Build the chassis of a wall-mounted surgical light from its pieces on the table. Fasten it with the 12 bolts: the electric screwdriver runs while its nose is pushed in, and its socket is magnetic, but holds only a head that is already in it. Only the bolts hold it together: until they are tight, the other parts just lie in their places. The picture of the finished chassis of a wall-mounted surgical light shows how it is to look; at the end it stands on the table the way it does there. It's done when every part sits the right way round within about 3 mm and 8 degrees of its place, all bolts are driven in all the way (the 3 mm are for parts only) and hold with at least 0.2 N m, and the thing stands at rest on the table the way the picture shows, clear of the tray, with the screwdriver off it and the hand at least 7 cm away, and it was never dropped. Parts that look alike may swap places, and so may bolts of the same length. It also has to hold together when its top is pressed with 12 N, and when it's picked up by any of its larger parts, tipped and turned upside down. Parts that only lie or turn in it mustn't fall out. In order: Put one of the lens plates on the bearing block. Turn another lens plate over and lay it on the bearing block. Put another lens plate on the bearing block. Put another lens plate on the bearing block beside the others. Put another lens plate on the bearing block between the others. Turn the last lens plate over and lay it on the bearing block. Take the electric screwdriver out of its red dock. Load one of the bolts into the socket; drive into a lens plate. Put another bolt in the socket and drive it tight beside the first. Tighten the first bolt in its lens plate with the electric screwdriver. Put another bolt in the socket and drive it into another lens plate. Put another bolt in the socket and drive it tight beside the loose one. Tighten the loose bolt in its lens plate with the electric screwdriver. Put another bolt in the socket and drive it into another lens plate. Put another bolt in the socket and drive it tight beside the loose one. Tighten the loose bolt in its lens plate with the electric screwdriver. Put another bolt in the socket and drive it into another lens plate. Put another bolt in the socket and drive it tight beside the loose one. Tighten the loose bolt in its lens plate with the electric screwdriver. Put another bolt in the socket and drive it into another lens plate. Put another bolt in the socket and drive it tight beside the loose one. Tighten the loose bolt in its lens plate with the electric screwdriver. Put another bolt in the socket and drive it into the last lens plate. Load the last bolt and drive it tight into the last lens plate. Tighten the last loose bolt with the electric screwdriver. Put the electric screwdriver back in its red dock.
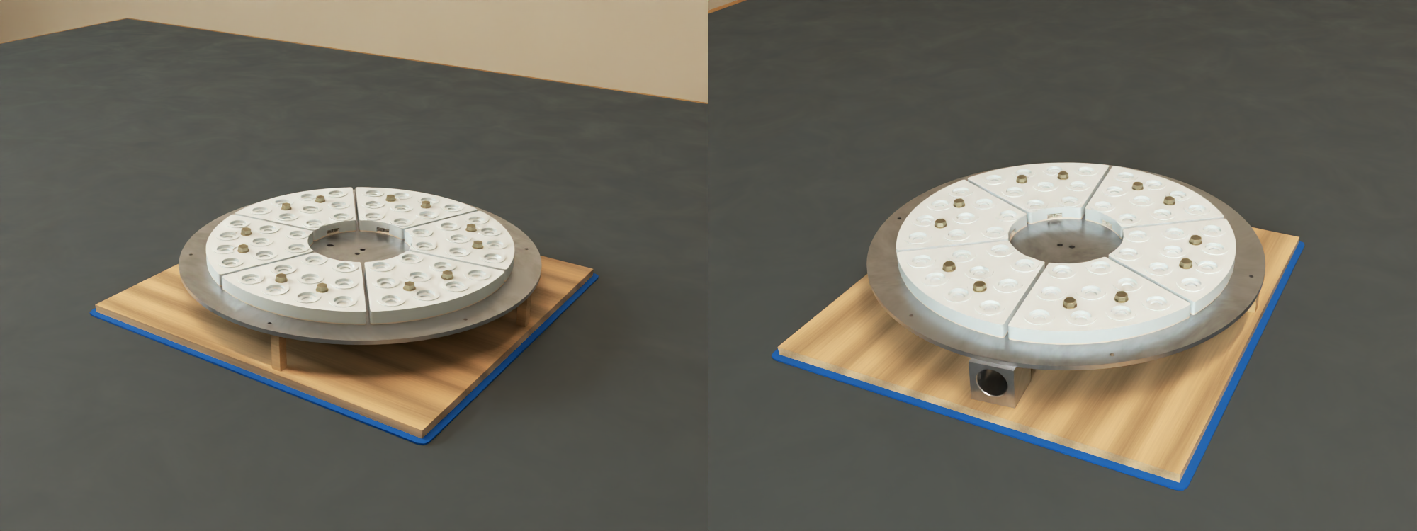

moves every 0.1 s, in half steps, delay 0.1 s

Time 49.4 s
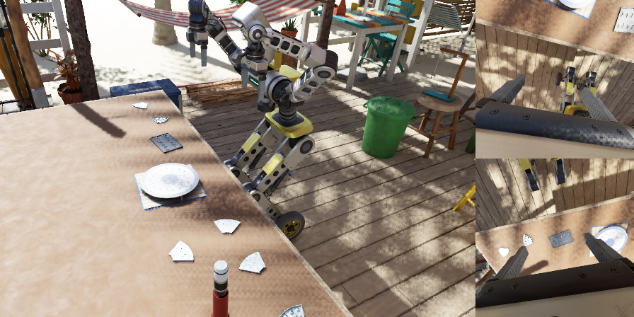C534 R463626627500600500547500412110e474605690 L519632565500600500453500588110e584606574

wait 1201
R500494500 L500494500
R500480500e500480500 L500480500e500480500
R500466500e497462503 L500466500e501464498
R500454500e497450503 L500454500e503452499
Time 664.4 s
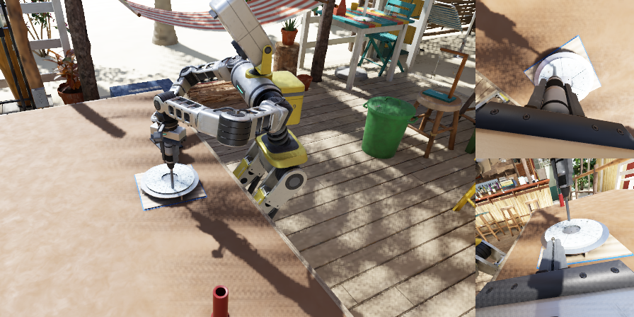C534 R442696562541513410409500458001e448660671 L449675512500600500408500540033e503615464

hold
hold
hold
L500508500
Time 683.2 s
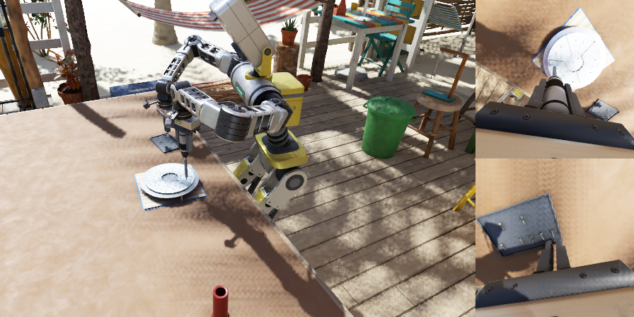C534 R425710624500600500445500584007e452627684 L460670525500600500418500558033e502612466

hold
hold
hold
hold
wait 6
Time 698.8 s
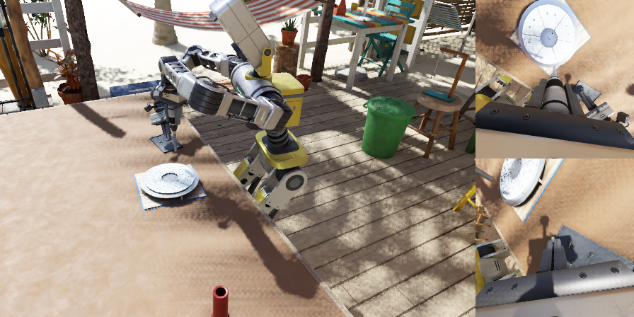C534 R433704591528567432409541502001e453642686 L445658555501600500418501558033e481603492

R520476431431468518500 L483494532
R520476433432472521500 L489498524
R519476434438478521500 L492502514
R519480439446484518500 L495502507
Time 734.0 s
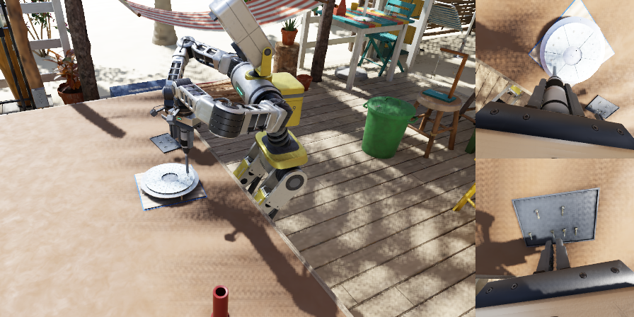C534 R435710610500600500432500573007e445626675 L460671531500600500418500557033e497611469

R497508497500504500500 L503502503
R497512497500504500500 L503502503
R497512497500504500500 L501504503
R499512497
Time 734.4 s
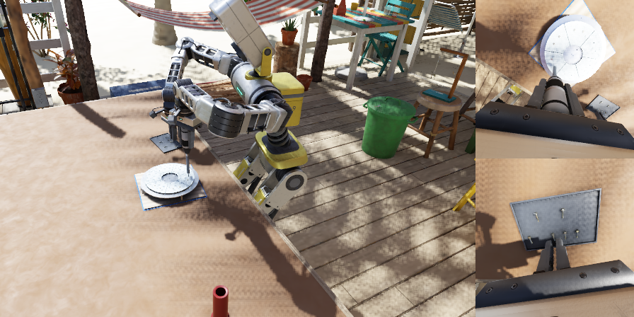C534 R434713609500600500434500575007e444627674 L461671532500600500418500558033e497612470

R499512497499502502500 L502502501
R498510499 L500504500
R500508500 L500504500
R500506500 L500502500
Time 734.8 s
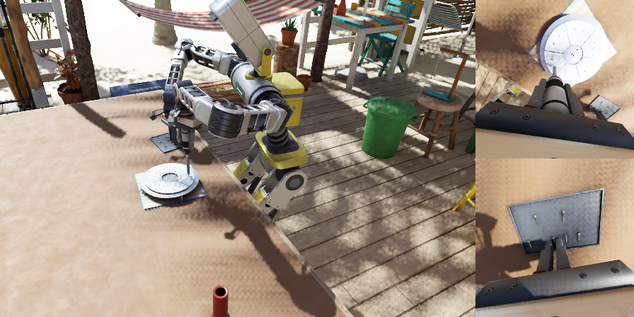C534 R434715609500600500435500576007e443628673 L461673532501600500418500558033e497612470

R500506500 L500502500
L501502498
R500502500500500500493 L501502498
L500502500
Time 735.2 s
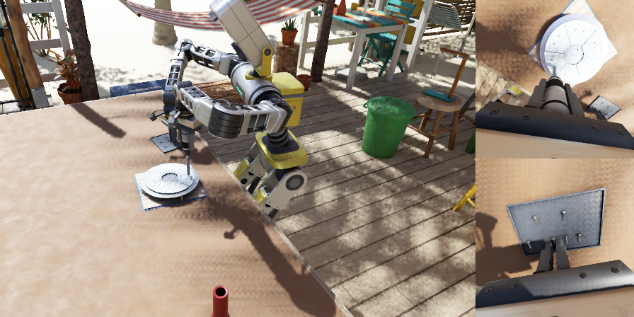C534 R434715609500600500435500576001e443628673 L461673532500600500418500558033e497613469

L499502502
L499504502
L500504500
L500506500
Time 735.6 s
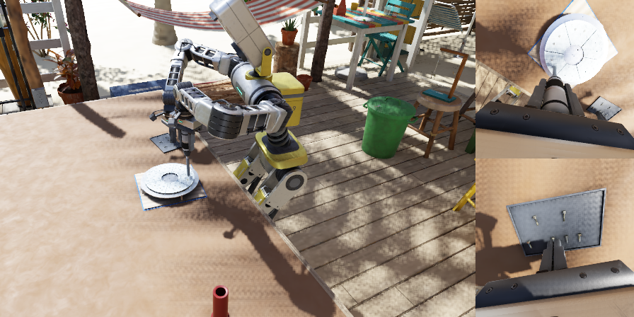C534 R434715609500600500435500576001e443628673 L461674532500600500418500558033e496613470

L500510500
L500510500
hold
hold
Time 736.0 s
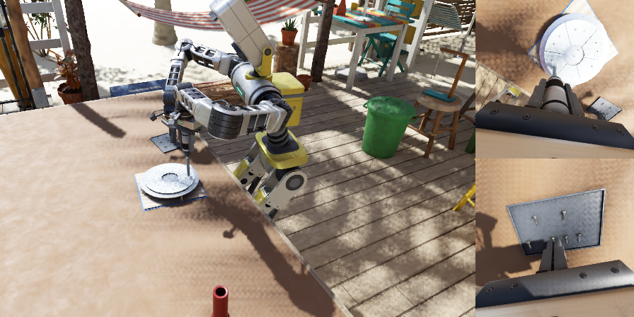C534 R434715609499600500435500576001e443628673 L461674532500600500418500558033e496613469

hold
hold
hold
hold
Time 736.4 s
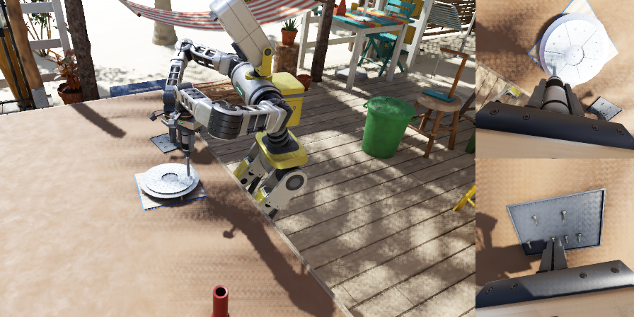C534 R434715609500600500435500576001e443628673 L461674532500600500418500558033e496613469

hold
hold
hold
hold
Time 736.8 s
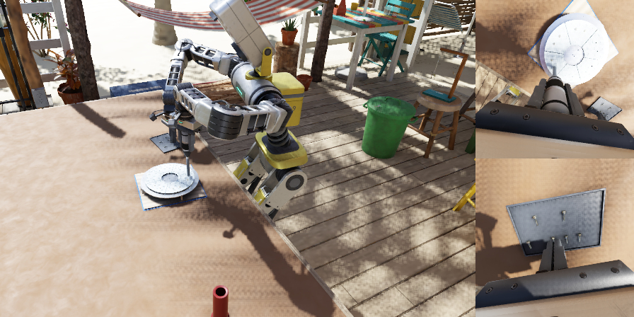C534 R434715609500600500435500576001e443628673 L461675532500600500418500558033e496613469

hold
hold
hold
L500506500
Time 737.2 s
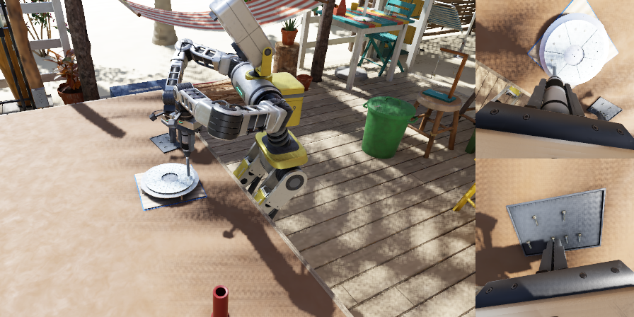C534 R434715609500600500435500576001e443628673 L461675532500600500418500558033e496613469

hold
hold
hold
hold
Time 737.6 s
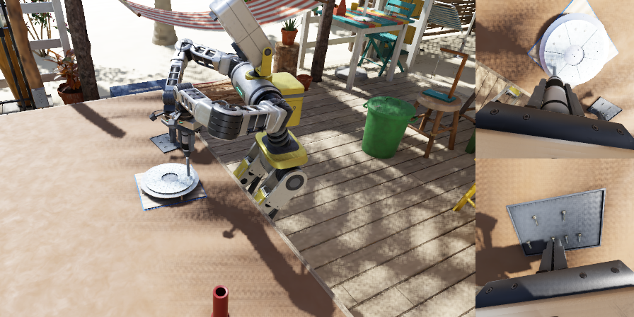C534 R434715609500600500435500576001e443628673 L461675532500600500418500558033e496613469

hold
hold
hold
L502502501
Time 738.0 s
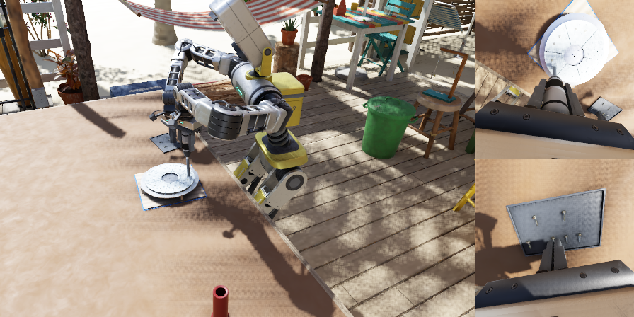C534 R434715609500600500435500576001e443628673 L461675532500600500418500558033e496613469

L502500501
L500498500
L500498500
hold
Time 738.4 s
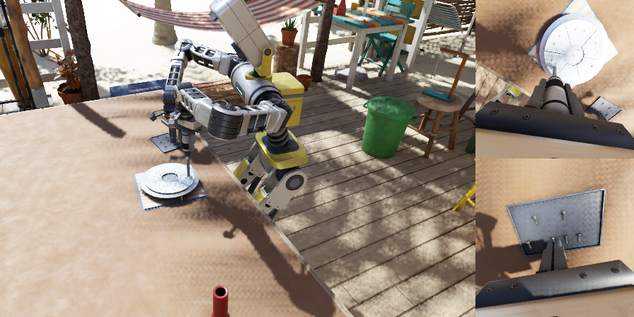C534 R434715609500600500435500576001e443628673 L461674532500600500418500558033e497613469

hold
hold
hold
hold
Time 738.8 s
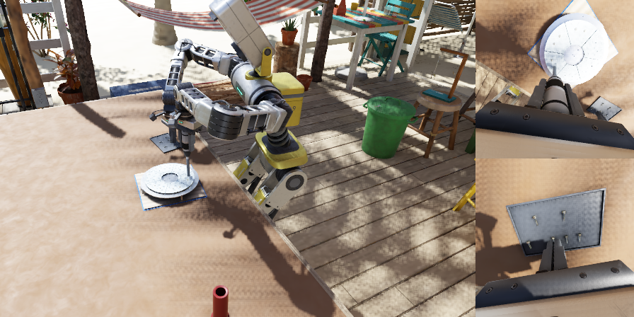C534 R434715609500600500435500576001e443628673 L461674532500600500418500558033e497613469

hold
hold
hold
hold
